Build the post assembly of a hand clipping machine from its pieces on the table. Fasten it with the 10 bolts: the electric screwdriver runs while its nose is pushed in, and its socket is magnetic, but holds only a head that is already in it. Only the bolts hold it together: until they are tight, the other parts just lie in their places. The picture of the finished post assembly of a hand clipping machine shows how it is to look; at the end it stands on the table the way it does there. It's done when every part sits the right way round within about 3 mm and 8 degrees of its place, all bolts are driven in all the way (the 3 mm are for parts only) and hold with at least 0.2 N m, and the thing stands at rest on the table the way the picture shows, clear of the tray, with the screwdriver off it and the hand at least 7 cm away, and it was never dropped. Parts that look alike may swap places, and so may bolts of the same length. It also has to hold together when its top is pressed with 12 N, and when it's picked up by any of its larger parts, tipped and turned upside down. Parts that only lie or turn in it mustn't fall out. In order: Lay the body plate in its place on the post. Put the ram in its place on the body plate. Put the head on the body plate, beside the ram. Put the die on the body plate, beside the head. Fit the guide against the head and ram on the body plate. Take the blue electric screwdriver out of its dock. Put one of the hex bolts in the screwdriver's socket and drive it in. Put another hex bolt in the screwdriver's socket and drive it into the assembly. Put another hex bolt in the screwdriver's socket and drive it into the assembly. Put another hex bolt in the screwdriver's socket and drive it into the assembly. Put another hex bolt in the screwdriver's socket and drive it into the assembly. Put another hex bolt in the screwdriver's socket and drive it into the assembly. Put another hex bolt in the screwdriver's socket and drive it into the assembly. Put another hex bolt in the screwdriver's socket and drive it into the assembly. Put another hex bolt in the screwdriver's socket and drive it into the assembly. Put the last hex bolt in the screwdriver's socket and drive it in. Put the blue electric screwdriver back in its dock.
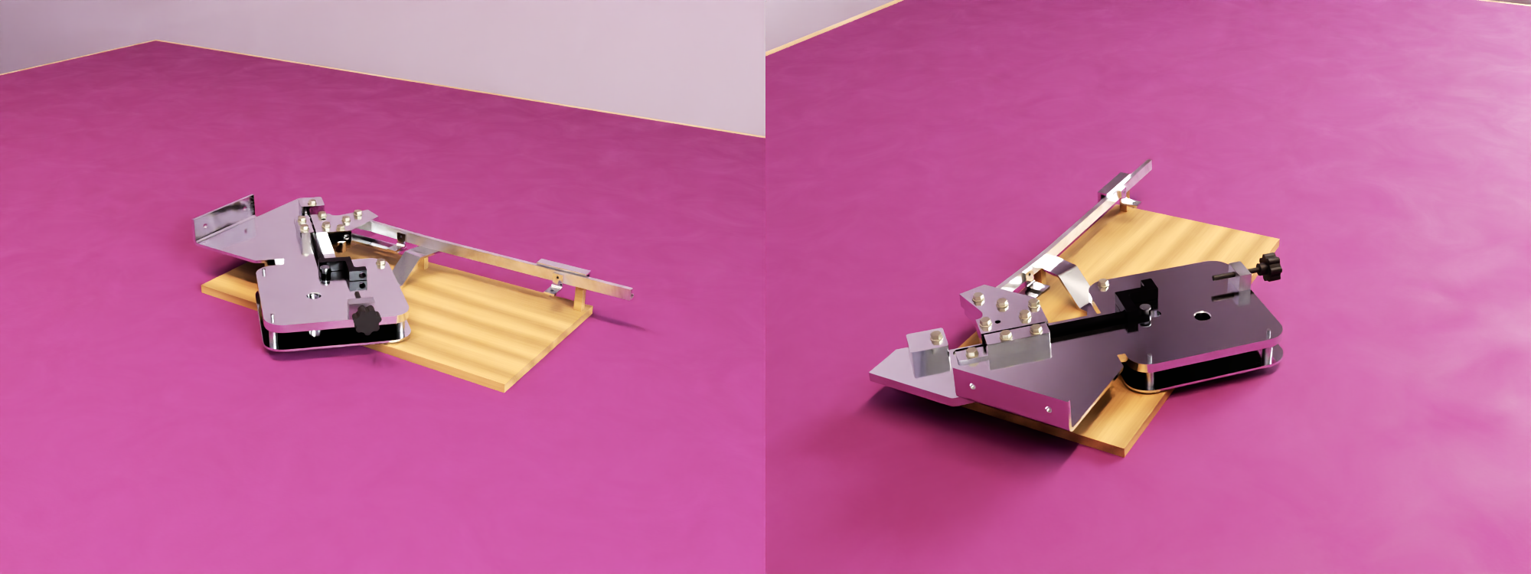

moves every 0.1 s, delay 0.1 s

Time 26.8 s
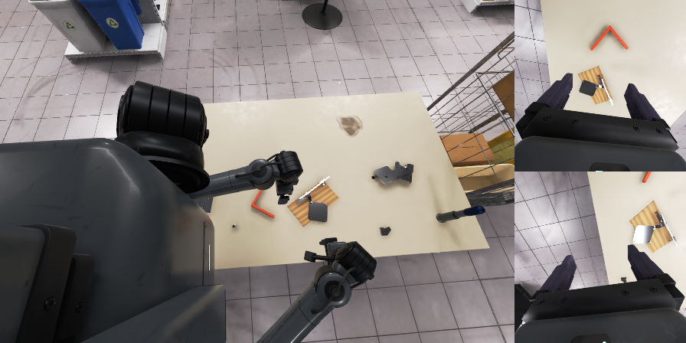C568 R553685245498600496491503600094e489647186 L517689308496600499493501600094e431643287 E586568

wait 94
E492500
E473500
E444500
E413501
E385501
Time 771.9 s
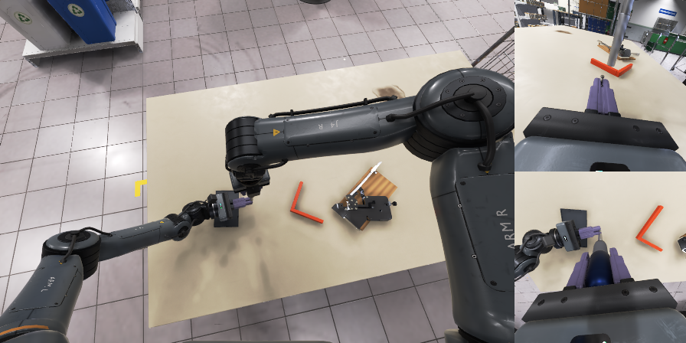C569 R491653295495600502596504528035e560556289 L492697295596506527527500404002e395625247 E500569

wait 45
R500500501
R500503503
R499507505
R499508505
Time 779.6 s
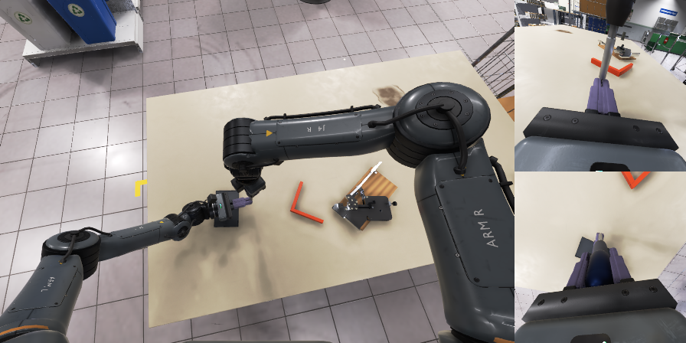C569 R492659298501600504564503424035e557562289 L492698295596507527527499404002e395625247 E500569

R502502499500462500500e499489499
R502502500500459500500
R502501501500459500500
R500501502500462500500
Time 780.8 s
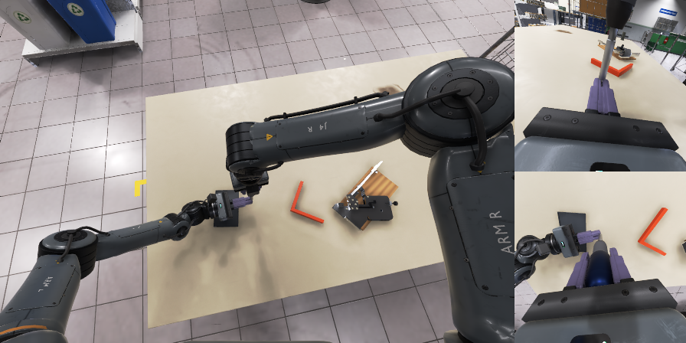C569 R490658298496600502596503527035e555552288 L492696295596507527527500404002e394624247 E500569

R500500500
hold
hold
hold
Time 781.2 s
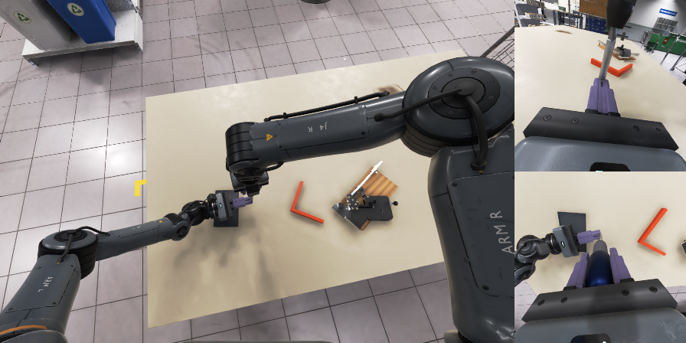C569 R490658297496600503596503527035e555552288 L492696295596506527527500404002e394624247 E500569

hold
hold
hold
L500500500500500500515
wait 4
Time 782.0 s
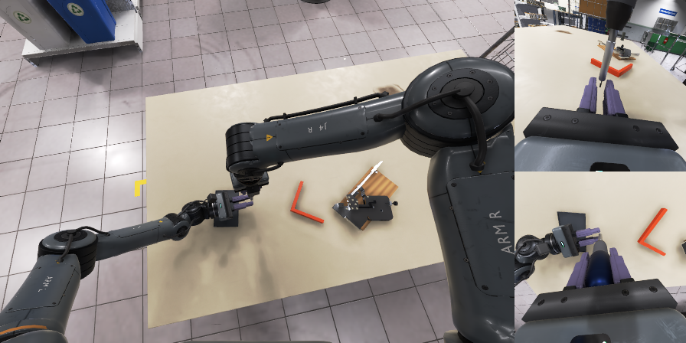C569 R491658297496600503596503527035e555552288 L492696295596506527527500404017e394624247 E500569

hold
hold
hold
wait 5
R500496500
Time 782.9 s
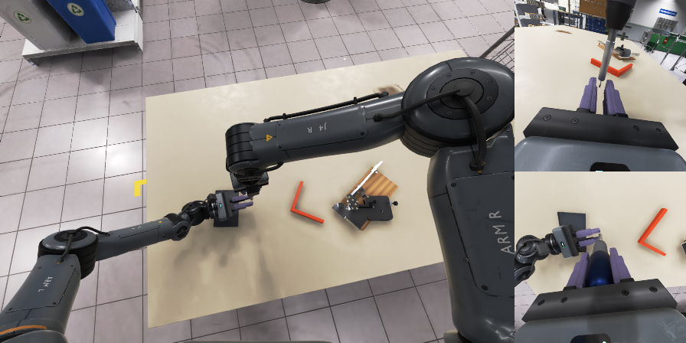C569 R490658298496600503596503527035e555552288 L492696295596506527527500404017e394624247 E500569

R501492501
R502486500
R502482499
R502485498
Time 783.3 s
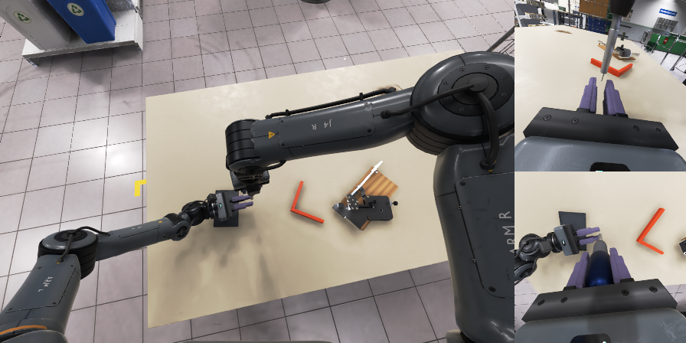C569 R491654297496600503596503527035e556550288 L492696295596506527527500404017e394624247 E500569

R502490496
hold
hold
hold
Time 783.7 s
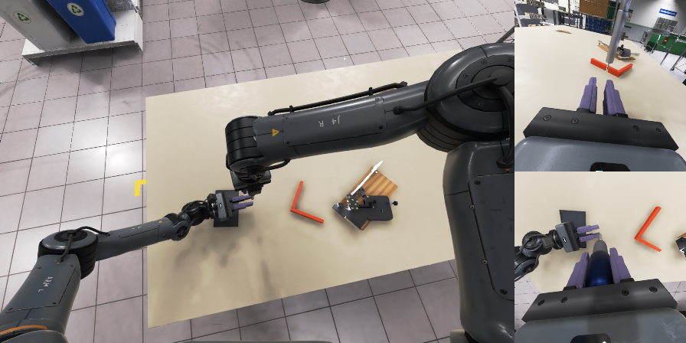C569 R492650296496600503596503527035e558547288 L492696295596506527527500404017e394624247 E500569

hold
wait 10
R502498500 L496496499
R506498500500501500500 L492491498
R512500500500502500500 L484486498494499501500
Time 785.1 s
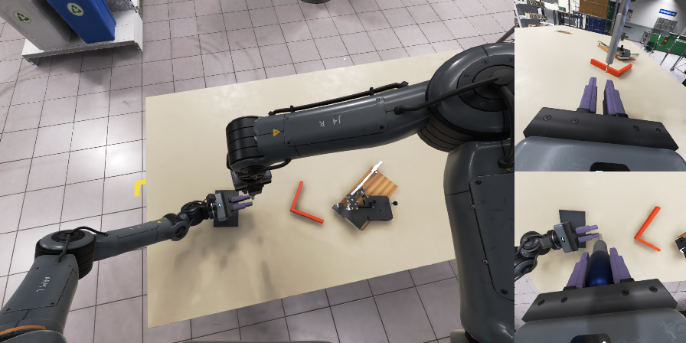C569 R492650296496600503596503527035e558547288 L491695295596507527527500404017e393624247 E500569

R519501500500504500500 L477482497487498502500
R526501499500505500500 L474485498477496504500
R531501499500506500500 L477492500469494506500
R534501498499506500500 L480495501465492507500
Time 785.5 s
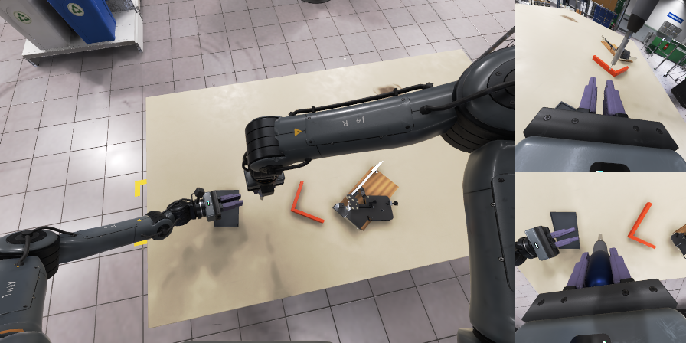C569 R502651296496600503598503521035e566547287 L481688294594518528532476408017e381614246 E500569

R535501499499506500500 L481496501465490507500e482472499
R534502499500506499500 L480496502466488507500
R535502499500506499500 L479496502467486507500
R536501498500506500500 L478497501468484508500
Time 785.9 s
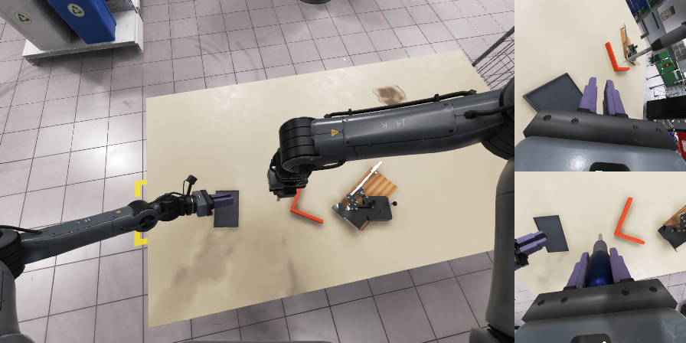C569 R517653296497600503599503512035e580548285 L473687296586543527550439439017e372604245 E500569

R537499497500506500500 L479497501468482508500
R538499499500506500500 L480495503469480508500
R538500500500506500500 L479494503471479509500
R536501500500506500500e530498483 L479495503472477510500
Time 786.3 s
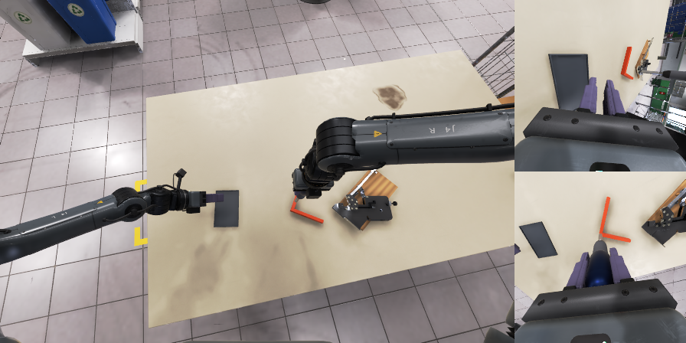C569 R534654295497600503600503502035e595549280 L463686297572565524569428489017e367596243 E500569

R535501499500506500500 L480495503473475510500
R535500500500506499500 L479496503475474510500e500488507
R535502499500506499500e531511479 L479495502477473510500
R536502500500506500500 L479494502478472511500
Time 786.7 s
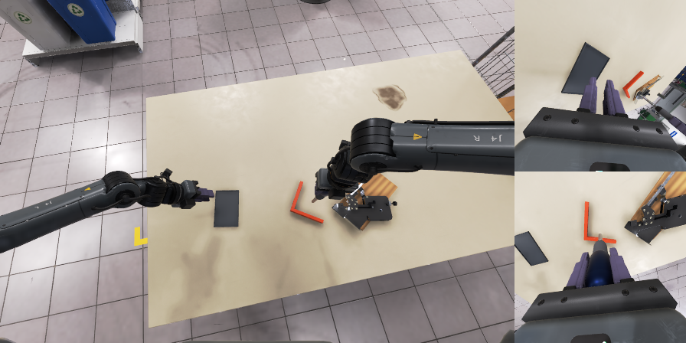C569 R549654295497600504600503493035e608549272 L453684299552583519572445543017e366591245 E500569

R538501499499506500500 L479493501479471511500e504491511
R538499500500506500500 L479492503482470512500
R536501500500506500500e526509473 L478494503484469513500
R535501498500506500500e525515472 L478495501485468513500
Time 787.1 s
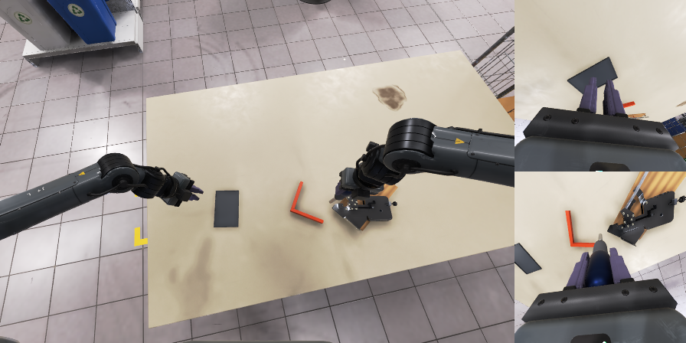C569 R566655295497600504599503484035e621552261 L443681300529595511550475583017e367587248 E500569

R534500499500506499500 L478495501487467513500
R525506501500505499500 L479495503490467513500
R514514500500503500500 L480495503491468514500
R506514499 L483495501493474512500
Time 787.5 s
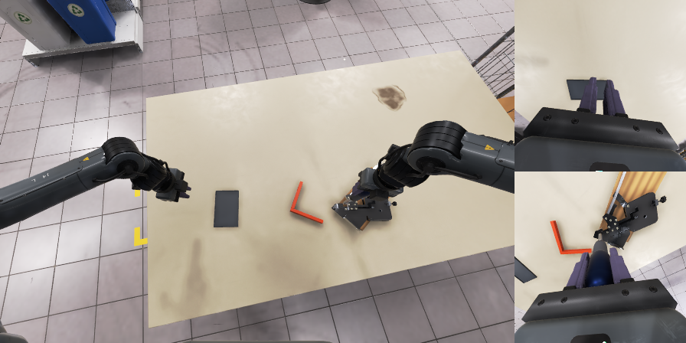C569 R579658295498600504597503476035e630557251 L432679299507600503506497600017e370586254 E500569

R502510500 L489497501496482508500e509494513
R500505501 L494499501498490505500
hold
hold
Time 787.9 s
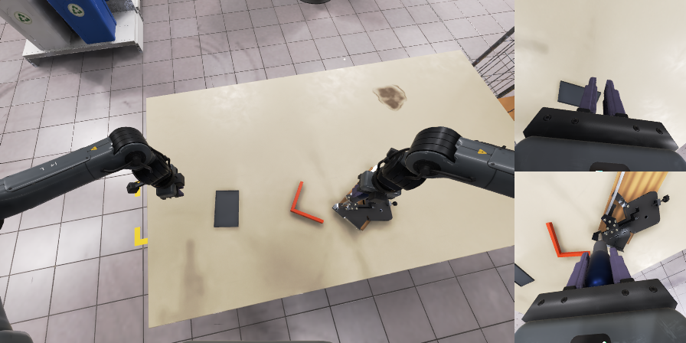C569 R580662295498600504597503476035e630559251 L427677300495600498482501598017e374584260 E500569

hold
hold
hold
hold
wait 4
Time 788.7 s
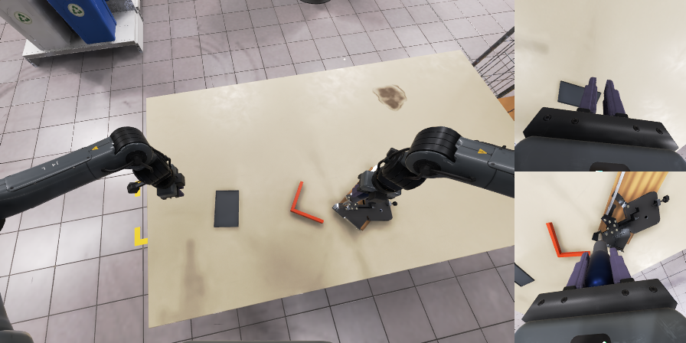C569 R580662295498600504597503476035e630559251 L428678300495600498483501598017e375584260 E500569

hold
hold
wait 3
R500500499
R500501498
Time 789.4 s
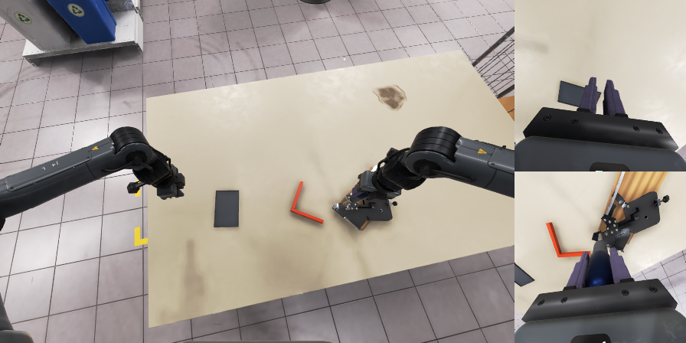C569 R580662295498600504597503476035e630559251 L428678300495600498483501598017e375584260 E500569

R500501499
R500501500
hold
R500501500e501506498
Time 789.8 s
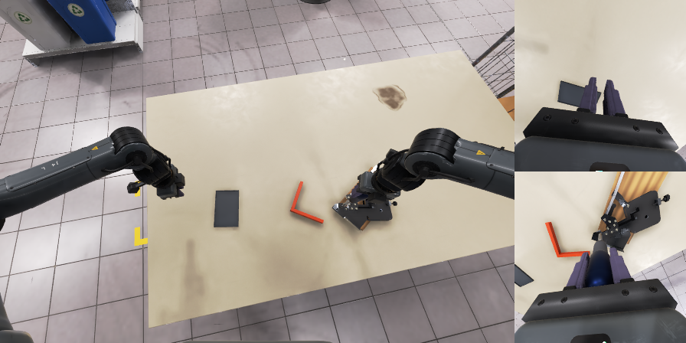C569 R580663294498600504597503476035e630560251 L428678300495600498483501598017e375584260 E500569

R500502500 Le499499500
R500502500e501506499
R500501501
R501502499
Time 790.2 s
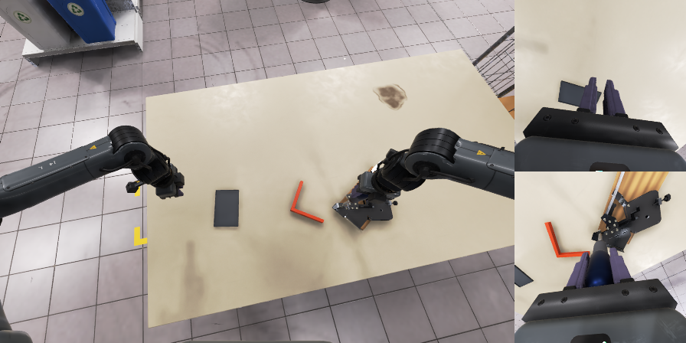C569 R579662294498600504597503476035e630560251 L428676300495600498483501598017e374583260 E500569

hold
hold
hold
hold
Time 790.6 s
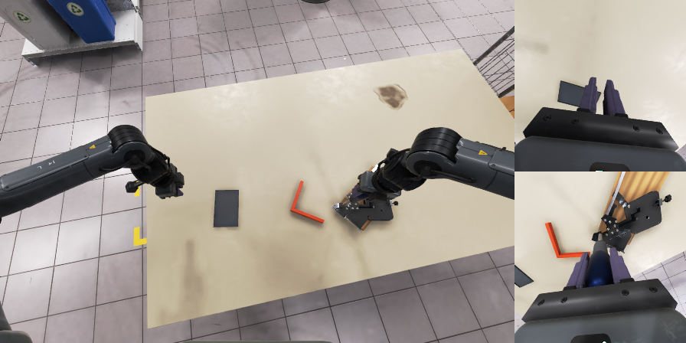C569 R579662294498600504597503476035e630561250 L428676300495600498483501598017e374583260 E500569

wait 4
R500501499
R500499499
R500498499
hold
R499497501
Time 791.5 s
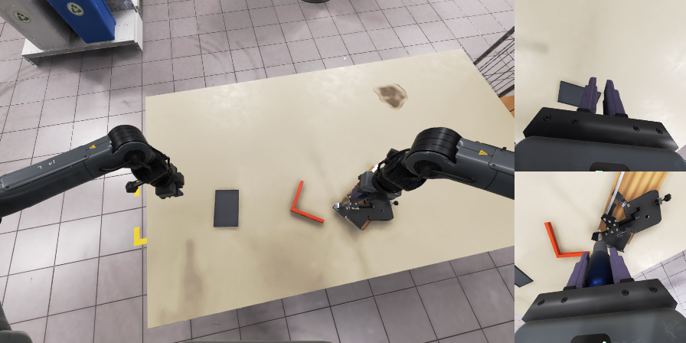C569 R579662294498600504597503476035e630560251 L428676300495600498483501598017e374583260 E500569

R499498501
hold
R500500499
R501500498
R502500498
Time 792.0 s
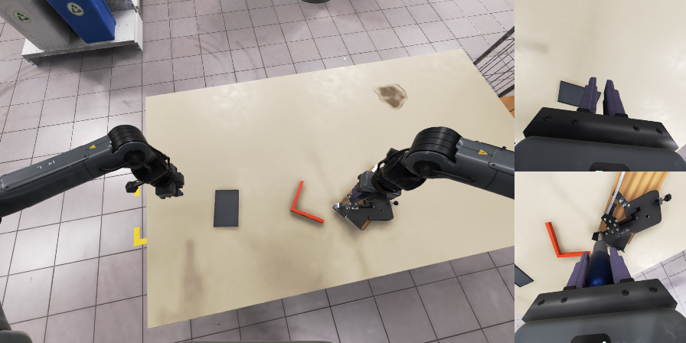C569 R579662294498600504597503476035e630560251 L428676300495600498483501598017e374583260 E500569

R502499500
R502499501
R501499502
R500500502
